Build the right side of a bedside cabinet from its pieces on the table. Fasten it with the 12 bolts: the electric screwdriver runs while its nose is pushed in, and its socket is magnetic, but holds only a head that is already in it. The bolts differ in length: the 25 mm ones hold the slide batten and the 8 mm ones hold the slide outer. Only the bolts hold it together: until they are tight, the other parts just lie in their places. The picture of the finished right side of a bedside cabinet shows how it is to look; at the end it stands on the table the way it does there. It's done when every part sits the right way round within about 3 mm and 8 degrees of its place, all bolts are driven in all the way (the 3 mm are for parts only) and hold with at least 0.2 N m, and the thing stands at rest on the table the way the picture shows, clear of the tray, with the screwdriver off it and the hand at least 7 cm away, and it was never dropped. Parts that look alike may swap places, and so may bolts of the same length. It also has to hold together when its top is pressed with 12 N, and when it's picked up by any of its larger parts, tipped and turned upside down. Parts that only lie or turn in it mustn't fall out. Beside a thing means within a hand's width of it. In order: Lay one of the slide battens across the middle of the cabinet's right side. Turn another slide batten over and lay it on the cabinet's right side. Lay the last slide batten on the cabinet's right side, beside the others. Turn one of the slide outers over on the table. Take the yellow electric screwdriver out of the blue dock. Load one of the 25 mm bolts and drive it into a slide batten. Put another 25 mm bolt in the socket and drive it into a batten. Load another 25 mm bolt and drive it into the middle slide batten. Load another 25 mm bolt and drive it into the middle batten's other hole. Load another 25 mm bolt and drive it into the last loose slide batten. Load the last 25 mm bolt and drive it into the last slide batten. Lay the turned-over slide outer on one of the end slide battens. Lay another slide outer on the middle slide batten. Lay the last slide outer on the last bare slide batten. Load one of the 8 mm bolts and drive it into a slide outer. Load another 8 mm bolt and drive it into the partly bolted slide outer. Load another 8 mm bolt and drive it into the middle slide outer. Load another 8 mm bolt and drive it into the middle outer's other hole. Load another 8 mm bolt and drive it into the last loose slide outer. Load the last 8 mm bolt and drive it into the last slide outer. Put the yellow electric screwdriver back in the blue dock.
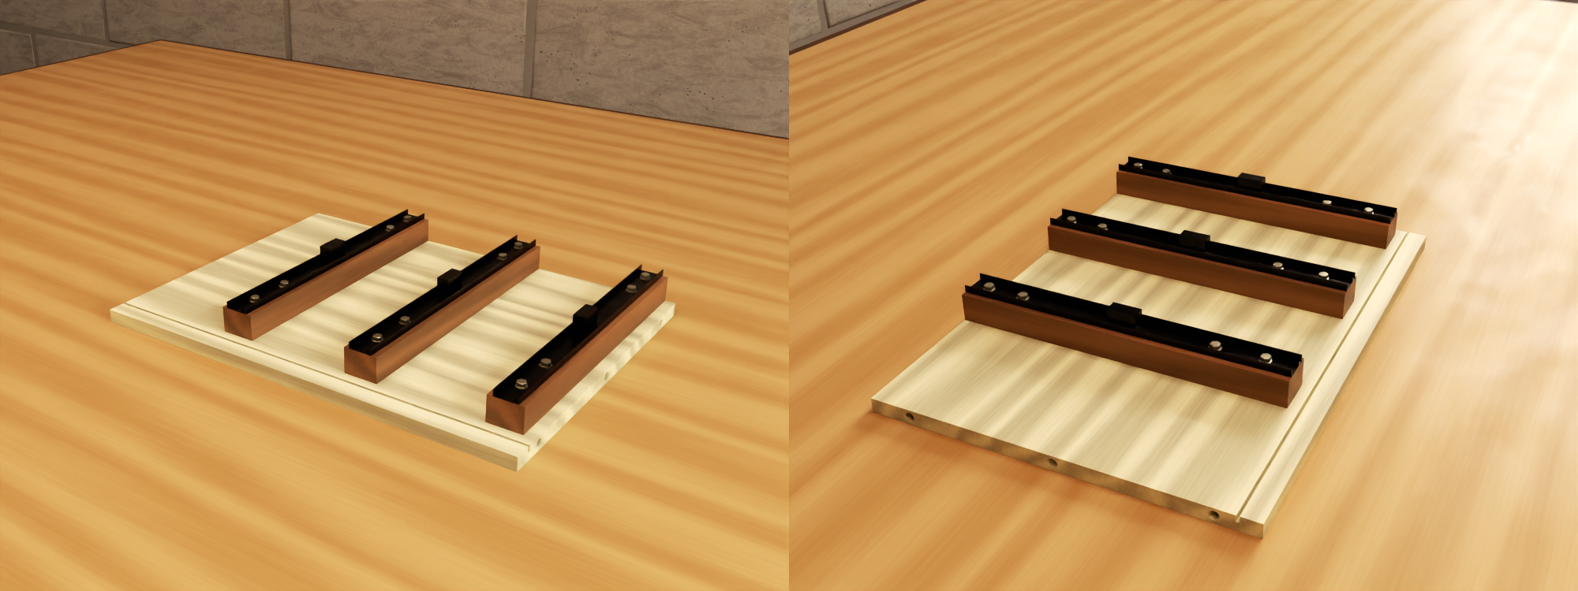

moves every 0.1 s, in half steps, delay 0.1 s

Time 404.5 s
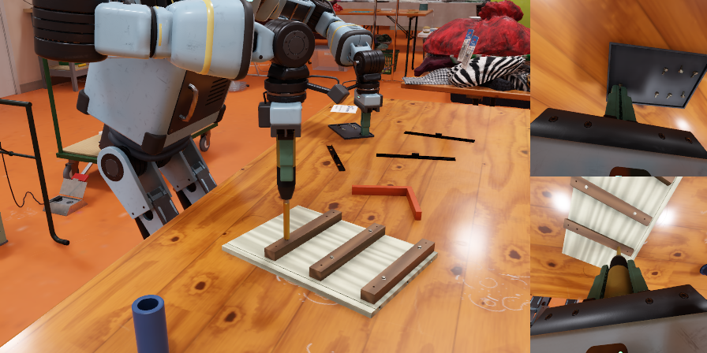C522 R504582452501600500493500400032e431516431 L572618627500600500489500599002e538534690

hold
hold
R500516500
hold
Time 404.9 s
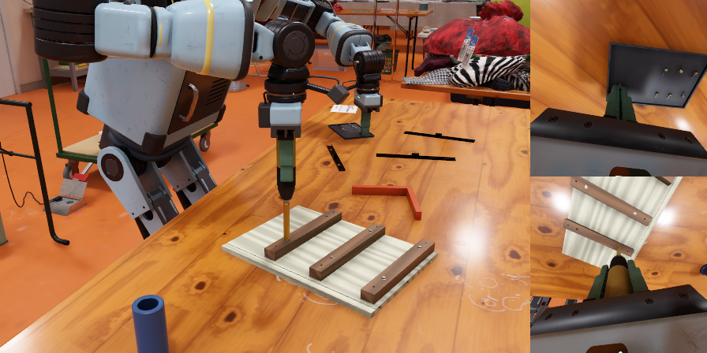C522 R504582452501600500493500400032e431516431 L572618627500600500489500599002e538534690

hold
hold
R500516500
hold
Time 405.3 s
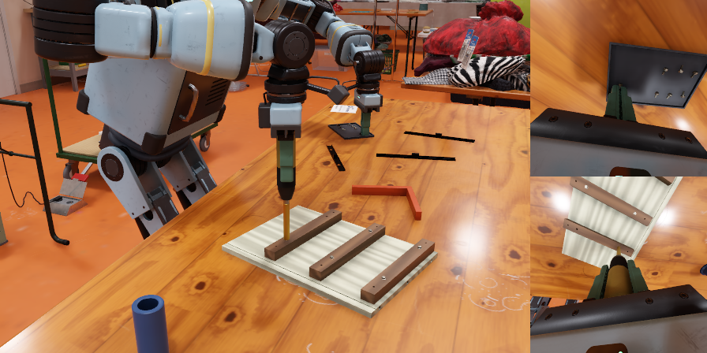C522 R504582452501600500493500400032e431517430 L572618627500600500489500599002e538534690

R500516500
hold
R500518500
hold
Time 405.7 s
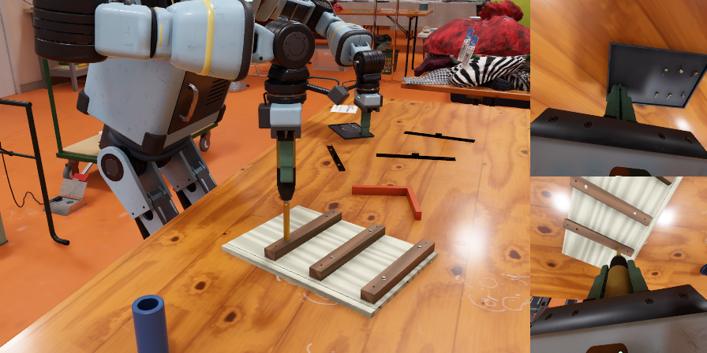C522 R504582452501600500493500400032e431517431 L572618627500600500489500599002e538534690

hold
hold
hold
hold
